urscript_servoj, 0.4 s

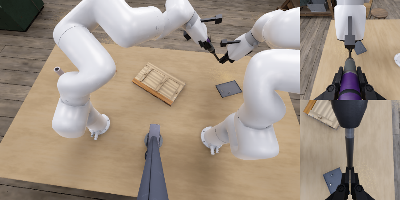R joints 93 18 -111 129 39 70 -127, 470 -349 191, 0 36 -93, 100 -1 0, 2. L joints 84 25 -47 95 71 52 -85, 470 -210 295, 1 -73 -69, -100 0 -1, 29. Camera -100 7 785, 41 5 -91, 12 -99 0
servoj([1.6200, 0.3072, -1.9301, 2.2534, 0.6778, 1.2231, -2.2187]) # right
rq_move(249) # right
servoj([1.4651, 0.4340, -0.8223, 1.6659, 1.2324, 0.9063, -1.4839]) # left
rq_move(171) # left

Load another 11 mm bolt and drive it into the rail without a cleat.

servoj([1.6225, 0.3049, -1.9316, 2.2488, 0.6815, 1.2308, -2.2195]) # right
rq_move(255) # right
servoj([1.4662, 0.4416, -0.8139, 1.6656, 1.2425, 0.8984, -1.4871]) # left
rq_move(255) # left
